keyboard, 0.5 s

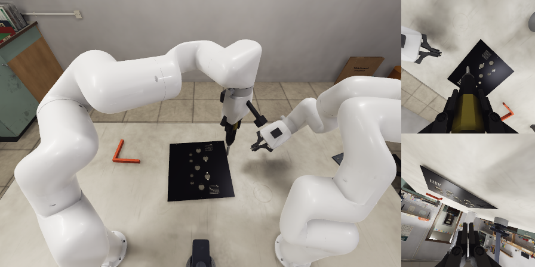R 247 686 523, -80 52 -29, 51 34 -79, 2. L 113 489 470, 0 100 -1, -71 0 -70, 33. Camera 806, 0 75 66, 100 0 0

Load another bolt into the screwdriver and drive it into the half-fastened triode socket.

R> a91 f6 s6 k21 e9 j2 x2 L> x33
